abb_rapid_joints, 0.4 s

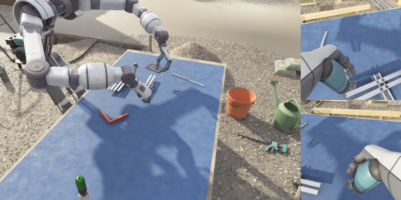R joints 83 51 -72 88 79 -57 51, 773 -225 117, -29 48 -83, 93 -7 -37, 12, tips 21 42 153, 34 74 155, 9 74 154. L joints 104 46 -103 85 96 -45 44, 777 169 116, -37 -43 -83, -92 7 38, 12, tips 21 -41 153, 33 -74 155, 9 -75 154. Torso joints 489. Base. Camera 1171 -1351 968, -24 77 -59, 95 30 2
T_ROB_R: MoveAbsJ [82.8,51.4,-71.7,88.1,78.8,-57.5,50.7], vmax, fine, tool0;
T_ROB_R: g_MoveTo 12.2;
T_ROB_R: Set_thumb [21.3,41.6,153.3];
T_ROB_R: Set_index [33.8,74.1,154.9];
T_ROB_R: Set_middle [8.8,74.2,154.5];
T_ROB_L: MoveAbsJ [104.0,46.2,-102.7,85.3,95.6,-44.9,44.5], vmax, fine, tool0;
T_ROB_L: g_MoveTo 12.4;
T_ROB_L: Set_thumb [21.2,-41.5,153.4];
T_ROB_L: Set_index [33.4,-74.0,155.0];
T_ROB_L: Set_middle [8.9,-74.6,154.4];
Set_torso [488.5];
Set_base [0.0,0.0,0.0];

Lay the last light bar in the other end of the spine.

T_ROB_R: MoveAbsJ [82.8,51.4,-71.7,88.3,78.7,-57.5,50.8], vmax, fine, tool0;
T_ROB_R: g_MoveTo 13.0;
T_ROB_R: Set_thumb [21.3,41.3,153.6];
T_ROB_R: Set_index [33.8,74.3,154.9];
T_ROB_R: Set_middle [8.8,74.4,154.6];
T_ROB_L: MoveAbsJ [104.0,46.3,-102.7,85.4,95.6,-44.9,44.5], vmax, fine, tool0;
T_ROB_L: g_MoveTo 12.9;
T_ROB_L: Set_thumb [20.9,-41.2,153.1];
T_ROB_L: Set_index [33.3,-74.2,154.6];
T_ROB_L: Set_middle [8.9,-74.7,154.4];
Set_base [48.0,-62.6,-0.1];
